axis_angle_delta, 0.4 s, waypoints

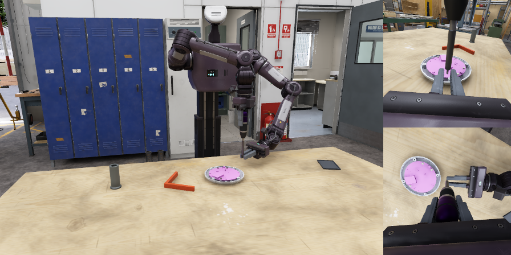R 492 20 999, 1 1 -100, -50 87 0, 34. L 488 30 832, 42 -90 -16, -91 -42 0, 12. Base. Camera 1615 -442 1273, -95 18 -24, 19 98 -2

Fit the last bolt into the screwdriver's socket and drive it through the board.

right position: 0.2 -0.1 1.3; rotation: -0.28 0.70 0.65 0.9; gripper: 0.0
left position: 0.1 -0.3 -0.1; rotation: 0.30 -0.65 0.70 0.1
base: 0.0 0.0 0.0
